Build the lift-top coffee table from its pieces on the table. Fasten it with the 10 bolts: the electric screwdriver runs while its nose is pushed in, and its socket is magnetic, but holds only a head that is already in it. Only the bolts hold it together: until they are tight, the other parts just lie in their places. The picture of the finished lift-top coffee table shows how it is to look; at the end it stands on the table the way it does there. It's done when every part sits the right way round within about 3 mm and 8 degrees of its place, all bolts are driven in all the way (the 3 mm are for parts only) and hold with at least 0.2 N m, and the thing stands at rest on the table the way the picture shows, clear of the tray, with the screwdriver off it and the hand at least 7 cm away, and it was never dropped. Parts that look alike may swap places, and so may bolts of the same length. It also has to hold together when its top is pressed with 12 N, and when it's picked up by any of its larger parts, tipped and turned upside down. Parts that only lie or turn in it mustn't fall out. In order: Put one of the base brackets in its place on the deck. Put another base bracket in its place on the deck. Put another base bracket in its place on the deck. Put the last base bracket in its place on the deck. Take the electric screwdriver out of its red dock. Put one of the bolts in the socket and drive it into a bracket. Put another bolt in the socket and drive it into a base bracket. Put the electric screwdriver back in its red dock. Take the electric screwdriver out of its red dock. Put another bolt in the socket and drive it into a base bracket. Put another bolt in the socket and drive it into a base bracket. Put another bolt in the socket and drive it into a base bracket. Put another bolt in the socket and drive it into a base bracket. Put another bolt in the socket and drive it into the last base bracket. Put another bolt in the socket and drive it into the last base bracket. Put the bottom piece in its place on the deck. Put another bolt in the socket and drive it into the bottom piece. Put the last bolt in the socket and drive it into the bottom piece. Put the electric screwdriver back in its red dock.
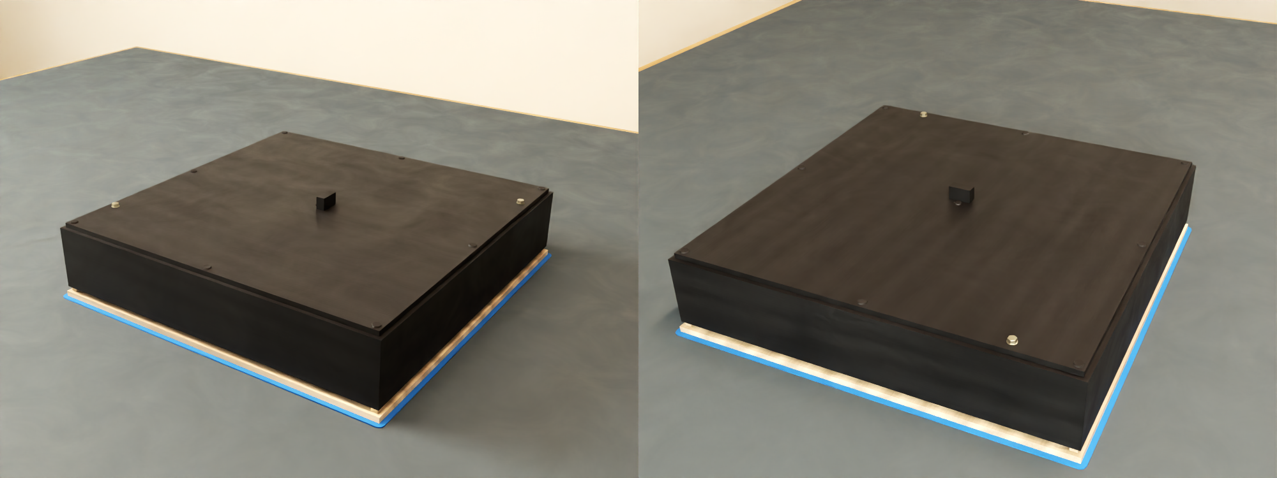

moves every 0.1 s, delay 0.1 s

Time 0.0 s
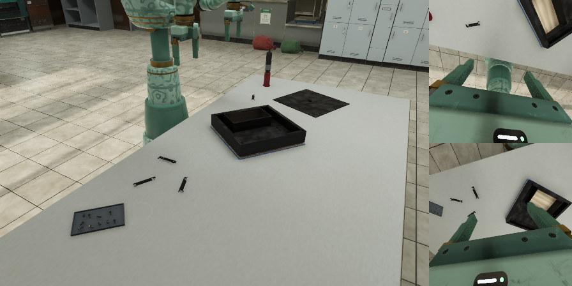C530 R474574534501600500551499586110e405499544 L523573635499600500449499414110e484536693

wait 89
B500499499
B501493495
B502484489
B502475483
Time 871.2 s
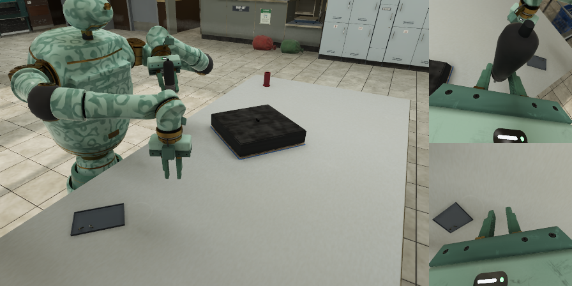C530 R471630426500600500600500496024e399570422 L463589491525568431406500466035e488589579

hold
hold
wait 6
R498499500500499500486 L499498500499501500500
R495500499501495501500 L500498500498503499500
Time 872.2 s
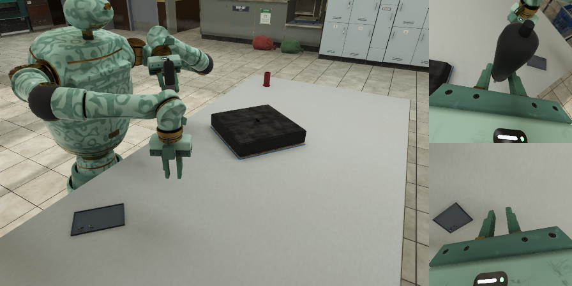C530 R471630427500600500600500496024e399570422 L464589492525568431406500466035e488589579

R490502498502489501500 L501499499495507497500
R482504497504482502500 L503499498492513495500
R475505494506475503500 L504498497491517493500
R469507492508468503500 L505498497491522492500
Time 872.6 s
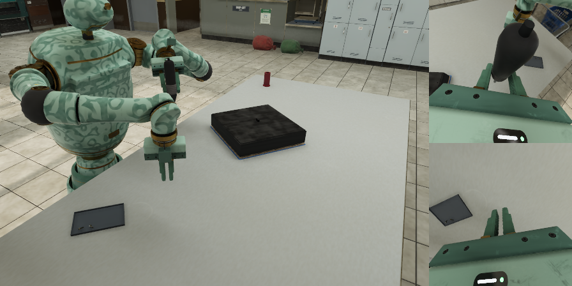C530 R465632425497600504598502518010e395571419 L465589491517560422402503480035e486597582

R465508492509464503500 L505500497495526493500e490529512
R463509491508463501500 L505502498501528496500
R463508491508463500500 L504503499506528499500
R464508490508463499500 L503502501509526501500
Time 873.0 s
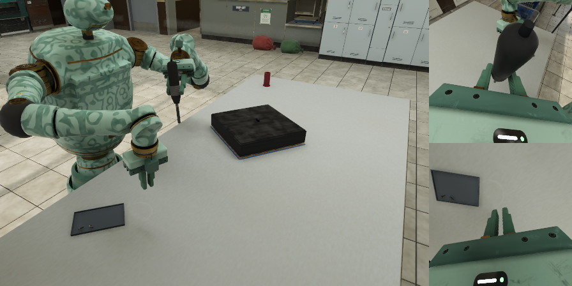C530 R450636421491599512575499566010e384576413 L467590489489557419402510520035e483608587

R464508490507463497500 L502501502510522503500
R464509490506464496500 L501500502507515504500
R465508490504465495500 L500499502504508503500
R466508490503465493500 L499499502502504501500
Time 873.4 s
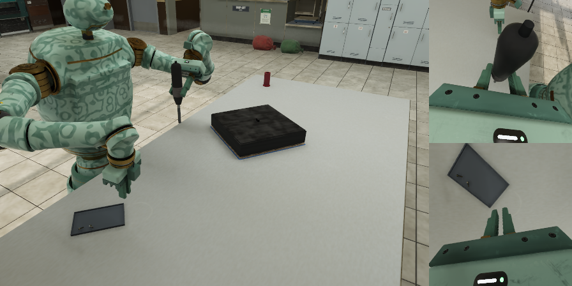C530 R436639417488598516534489593010e371582408 L468591490465564432412502547035e485602584

R466508490501465493500
R466509489499465493500
R467510488498465492500
R470511489497468492500
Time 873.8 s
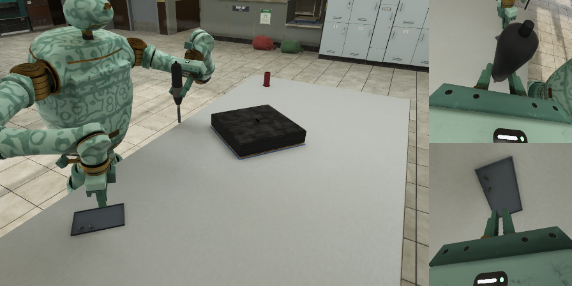C530 R420644412493599510473488595010e354586406 L468591490462565434413500550035e485601583

R473513491496471494500
R477514492496476495500
R483512494497482496500
R488509496498488498500
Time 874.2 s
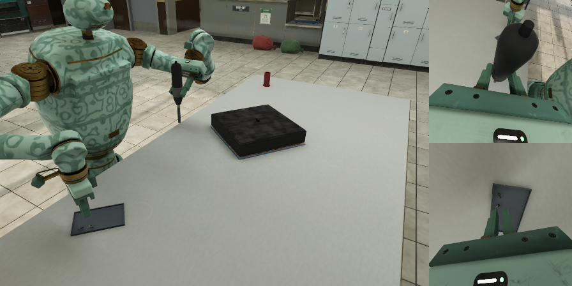C530 R409650408499600503436497577010e338587407 L468591490462565434413500550035e485601583

R493506498498493499500
hold
hold
hold
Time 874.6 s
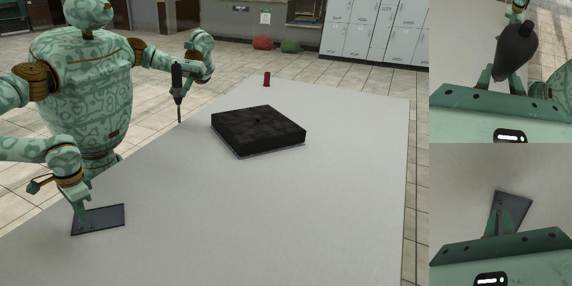C530 R407652407500600501429500571010e334586408 L468591490462565434413500550035e485601583

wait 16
R499500500500499500500
R499501501500494500500
R499503501500488500500
R498505502500480500500
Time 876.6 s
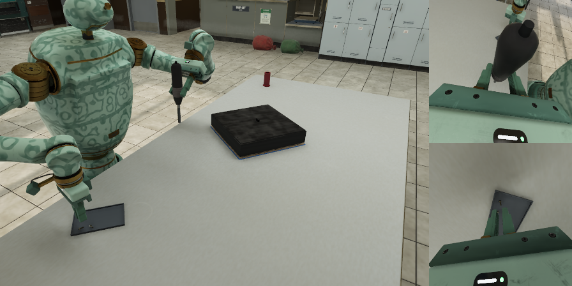C530 R407652407500600501427500568010e334586408 L468591490462565434413500550035e485601583

R497508502501474500500
R498510502501476500500
R498511502500482499500
R498511501499489499500
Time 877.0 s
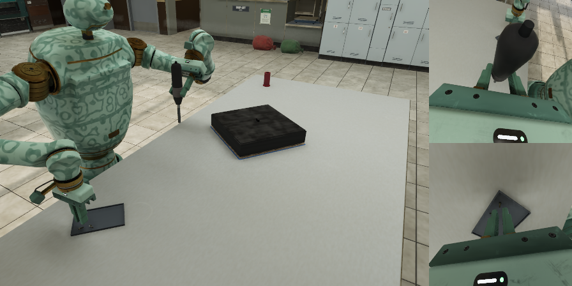C530 R406656408500600502408499540010e334588408 L468591490462565434413500550035e485601583

R499510501500496500500
R500506500
R500503500500500500500
hold
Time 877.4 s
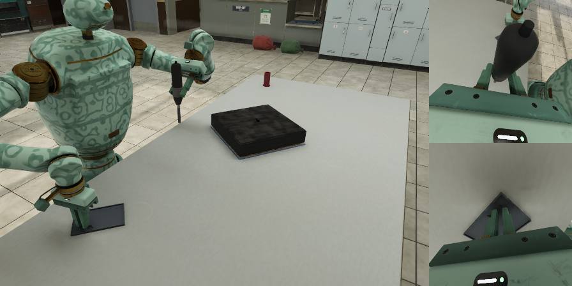C530 R406660408500600502405499531010e334589408 L468591490462565434413500550035e485601583

R499500501500500500497
hold
R499499500
hold
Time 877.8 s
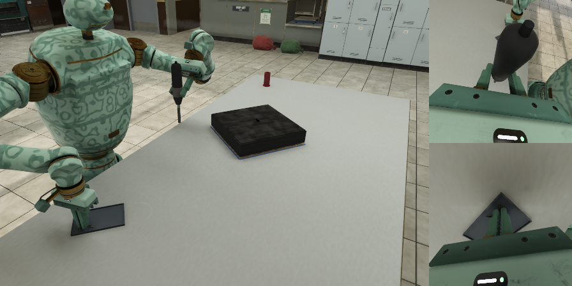C530 R406661408500600502405499530005e334589408 L468591490462565434413500550035e485601583

hold
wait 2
R500501500
R500502500
R499502501
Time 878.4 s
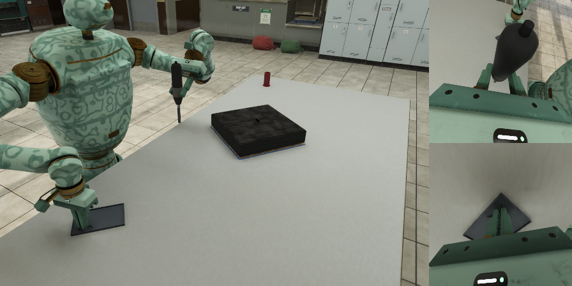C530 R406661408500600502405499530005e334589408 L468591490462565434413500550035e485601583

R499501501500500500495
hold
hold
hold
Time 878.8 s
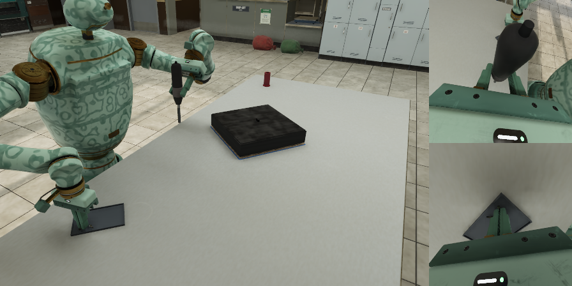C530 R406661408500600501405499530002e335589408 L468591490462565434413500550035e485601583

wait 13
R499500501
R499498501 L500498500
R501493502500499498500 L500497500
R504485505500497496500
R508480512500494493500
R513478519500490488500
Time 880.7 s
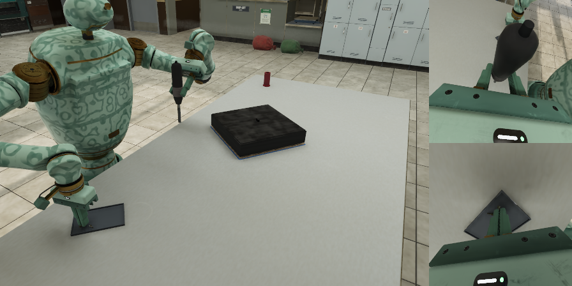C530 R406658409503600501404502528002e333588409 L468591490462565434413500550035e485600583

R519479526498485483500
R522482532496482480500 L499499501
R524486534493480478500
R525488535490478477500
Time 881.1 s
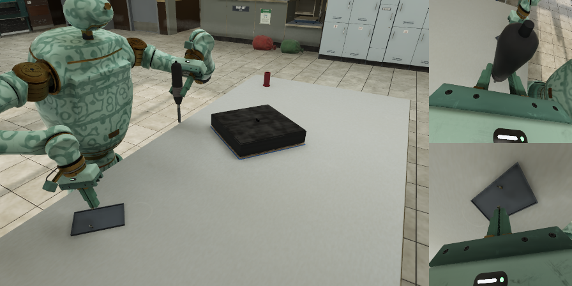C530 R413650418522598501403521511002e328585409 L468591490462565434413500550035e485600583

R526488535487476478500
R527487534484475478500 L500499501
R529487534483474479500
R529487534481474480500e514511497
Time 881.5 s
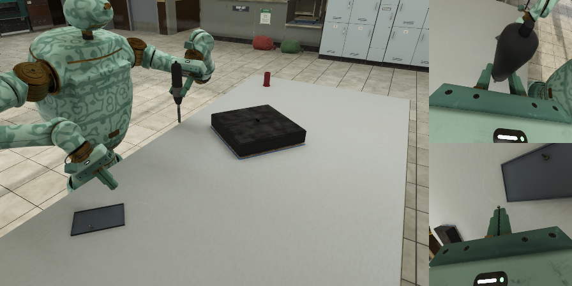C530 R425644435556583498421552467002e328587410 L468591490462565434413500550035e485600583

R529487533480474480500
R529486535479472480500
R526487538479472480500
R522486541479472480500
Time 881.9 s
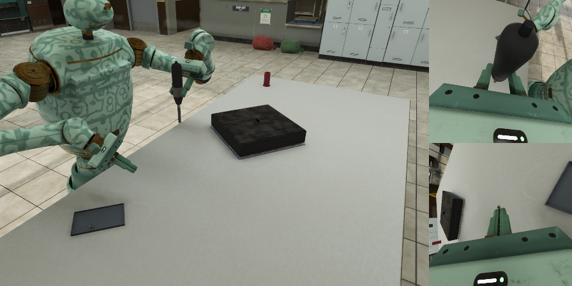C530 R438638450578563503460553425002e335593409 L468591490462565434413500550035e485600583

R518486544479472479500
R516487545479473478500
R515488544481475478500
R517488541483478479500
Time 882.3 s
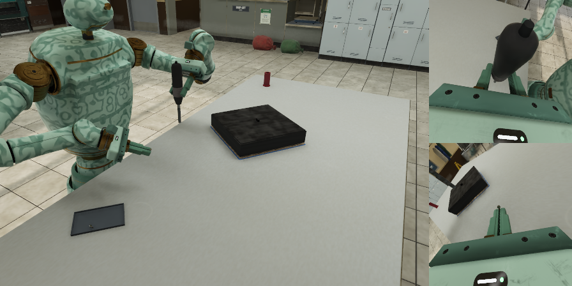C530 R446633466588543519504534406002e343601410 L468591490462565434413500550035e485600583

R520489537487482482500
R525490531491487486500
R528492524494492491500
R528495518
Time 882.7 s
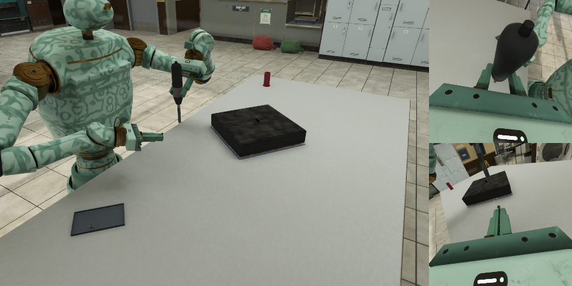C530 R456628484589522540540504408002e355609412 L468591490463566434413500550035e485600583

R525497513
R520497510
R514497507
R508498503
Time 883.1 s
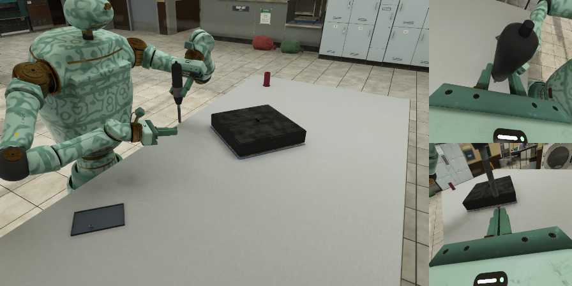C530 R467626491588520542543500410002e368611415 L468591490462565434413500550035e485600583

R503499502
R500499501500500499500
hold
hold
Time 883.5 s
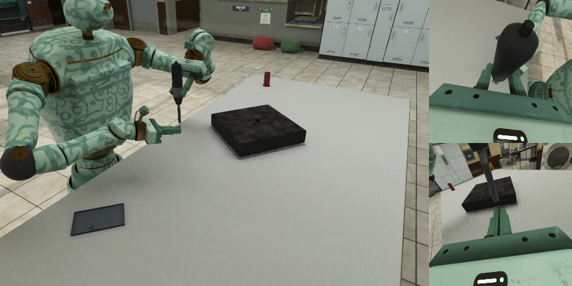C530 R469626492589520542543500410002e371611416 L468591490462565434413500550035e485600583

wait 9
L499501500
L499505500
L498506500
L499504500e497507499
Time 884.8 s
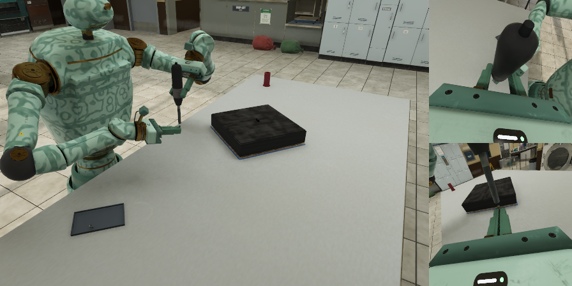C530 R469626492589520542543500410002e371611416 L468593490462565434413500550035e485601583

L499503500
L499501500
L499500500
R500498500 L500500501
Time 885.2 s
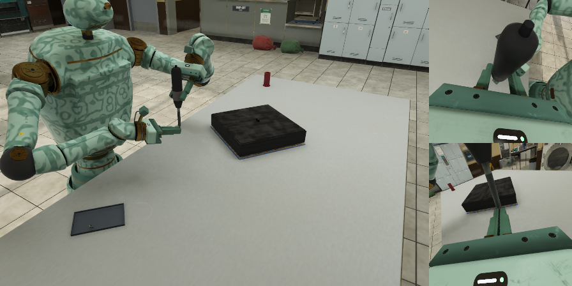C530 R469626492589520542543500410002e370611416 L468594490462565434413500550035e484603583

L500500502
L499501502
hold
L499500499
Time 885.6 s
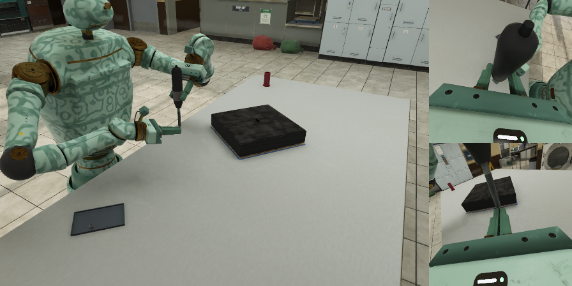C530 R469626492588520542543500410002e371611416 L468595490463565434413500550035e484604583

L500500499
L500500500
hold
L499500501
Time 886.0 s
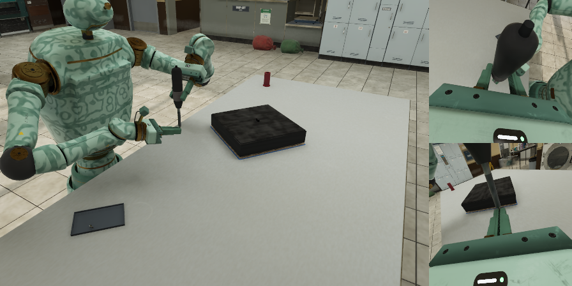C530 R469626491589520542543500410002e371611416 L468595490462565434413500550035e484604583

R499498501
L499501501
hold
hold
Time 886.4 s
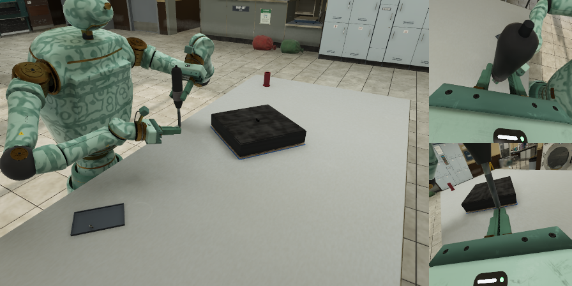C530 R469626492589520542543500410002e371611416 L468595490462565434413500550035e484604583

L500500500500497500500
L501499499500489500500
L500499500500483500500
L499499501500482500500
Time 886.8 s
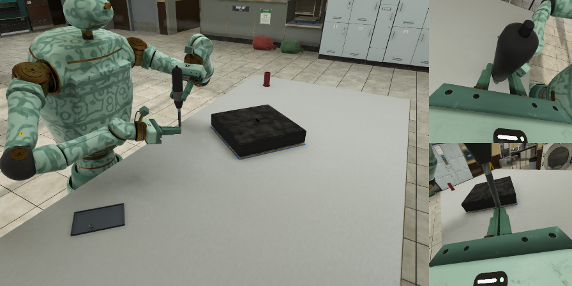C530 R469626492589520542543500410002e371611416 L468595490467565431410500543035e484604584

L499499500500481500500
L500500499500482500500
L500499499500482500500e501497499
L501499500500481500500
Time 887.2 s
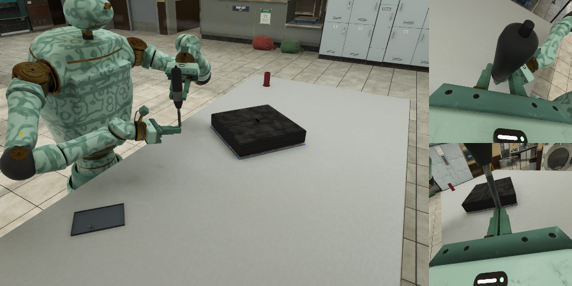C530 R469626492589520542543500410002e371611416 L469595489489565425401500515035e485603587

L501498501500481500500
L500498501499482500500
L499499501499482500500
L500499500500481500500
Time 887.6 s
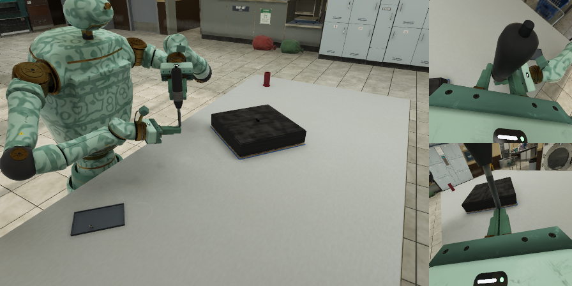C530 R469626492589520542543500410001e371611416 L469595489510565425401500487035e486600586

L501498500500481501500
L500498501500482500500
L500498502500482500500e502484484
L500499501500481500500
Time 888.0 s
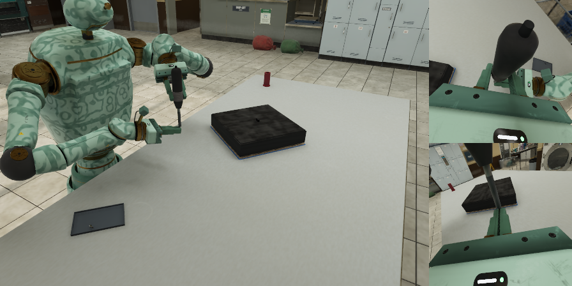C530 R469626492589520542543500410001e371611416 L470595489531566431409500459035e487592581

L500499500500481500500
L500498501500482500500
L500498502499485500500
L500498501499491500500
